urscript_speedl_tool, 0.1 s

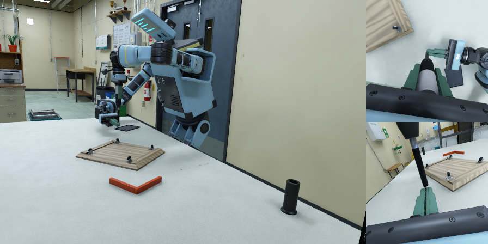R -348 341 1467, 68 16 -72, -73 0 -69, 2. L -343 181 1459, 1 100 0, -55 1 84, 31. Base. Camera 419, 1 20 98, 100 -6 0

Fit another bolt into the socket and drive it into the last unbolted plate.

speedl(in_tool([0.000, 0.000, 0.000, 0.00, 0.00, 0.00]), a=5) # right
rq_move(254) # right
speedl(in_tool([-0.013, 0.008, 0.006, 0.00, 0.00, 0.00]), a=5) # left
rq_move(254) # left
set_base([0.000, 0.000, 0.00])
